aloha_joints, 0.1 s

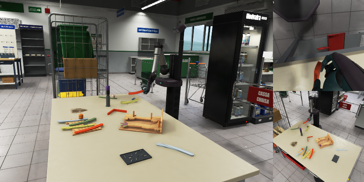R joints -31 32 6 126 -76 26 -27, 420 117 82, 68 -55 -47, -23 45 -86, 11, tips 17 29 107, 18 64 107, 6 45 63, -10 43 56, -22 41 51. Torso joints 655. Base. Camera 1333 2114 573, -38 -90 -22, -92 38 3
[-0.539, 0.566, 0.113, 2.198, -1.323, 0.459, -0.463, 0.11, 0.017, 0.029, 0.107, 0.018, 0.064, 0.107, 0.006, 0.045, 0.063, -0.010, 0.043, 0.056, -0.022, 0.041, 0.051, 0.655, 0.000, 0.000, 0.000]

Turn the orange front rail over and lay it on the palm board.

[-0.528, 0.642, 0.139, 2.167, -1.265, 0.529, -0.631, 0.00, 0.018, 0.039, 0.102, 0.020, 0.054, 0.103, 0.006, 0.045, 0.063, -0.010, 0.043, 0.055, -0.021, 0.041, 0.051, 0.655, 0.000, 0.000, 0.000]
